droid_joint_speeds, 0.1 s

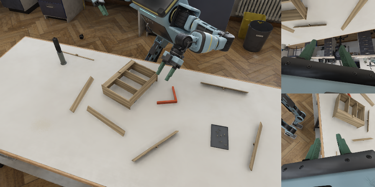R joints 110 73 -53 123 129 -77 -81, 393 -218 302, 0 71 -71, 71 50 50, 44. L joints 149 89 -99 110 78 -66 13, 536 513 291, 71 4 -70, 10 98 16, 64. Torso joints 354. Base. Camera 1168 1075 1107, -42 -50 -75, -75 66 -2

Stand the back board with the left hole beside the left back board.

[0.00, 0.01, 0.00, 0.00, 0.00, 0.00, -0.01, 0.60, -0.25, 0.11, -0.07, -0.45, 0.16, 0.40, -0.55, 0.41, 0.000, 0.000, 0.000, 0.00]
